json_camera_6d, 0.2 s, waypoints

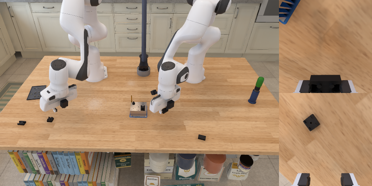R -432 80 1189, -20 76 62, 66 -36 66, 41. L 140 92 1232, 0 80 60, 78 -38 50, 38. Camera 894, 0 -79 -61
{"right": {"position": [-0.432, 0.080, 1.189], "rotation": [-0.725, -0.539, 0.429, 0.660, -0.362, 0.659], "gripper": 0.041}, "left": {"position": [0.140, 0.092, 1.232], "rotation": [-0.631, -0.464, 0.622, 0.776, -0.382, 0.502], "gripper": 0.038}}

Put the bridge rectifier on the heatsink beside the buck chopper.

{"right": {"position": [-0.458, 0.088, 1.201], "rotation": [-0.871, -0.442, 0.213, 0.432, -0.485, 0.760], "gripper": 0.041}, "left": {"position": [0.123, 0.086, 1.234], "rotation": [-0.391, -0.558, 0.732, 0.920, -0.240, 0.308], "gripper": 0.028}}
